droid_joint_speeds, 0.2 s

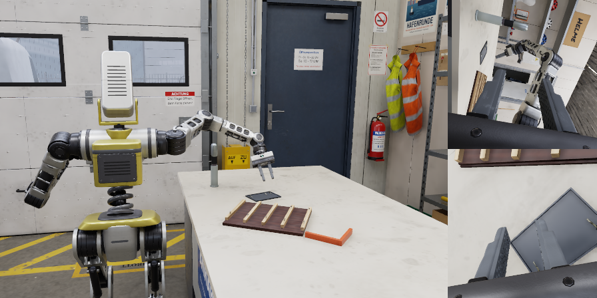R joints 107 28 110 76 27 62 116, 154 -672 861, -59 -11 -80, 17 95 -26, 32. L joints 21 29 -10 110 -65 72 35, 399 73 971, 0 -100 0, 0 0 100, 40. Torso joints 311. Base. Camera -1454 -124 1301, 96 -20 -17, -20 -98 0

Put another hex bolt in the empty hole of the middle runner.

[-0.21, 0.00, 0.19, -0.36, -0.21, 0.24, -0.30, 0.71, 0.00, 0.00, 0.00, 0.00, 0.00, 0.00, 0.00, 0.64, 0.000, 0.000, 0.000, 0.00]
